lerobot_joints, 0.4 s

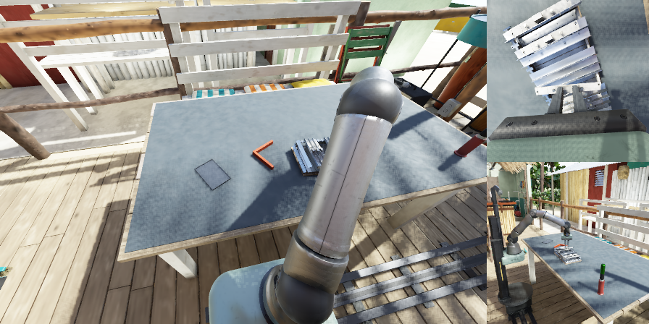R joints 33 37 -10 76 7 68 -110, 508 -383 122, 0 1 -100, -92 40 0, 17. Torso joints 380. Base. Camera 10 134 630, 66 -14 -74, -20 -98 0
{"j1.pos": 33.0, "j2.pos": 37.4, "j3.pos": -10.2, "j4.pos": 75.9, "j5.pos": 6.8, "j6.pos": 67.8, "j7.pos": -110.4, "grip.pos": 15, "t1.pos": 379.5, "forward.pos": 0.0, "left.pos": 0.0, "turn_left.pos": 0.0}

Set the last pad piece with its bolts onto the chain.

{"j1.pos": 39.8, "j2.pos": 44.7, "j3.pos": -8.2, "j4.pos": 63.9, "j5.pos": 5.7, "j6.pos": 72.2, "j7.pos": -129.4, "grip.pos": 11, "t1.pos": 380.3, "forward.pos": 0.0, "left.pos": 0.0, "turn_left.pos": 0.0}
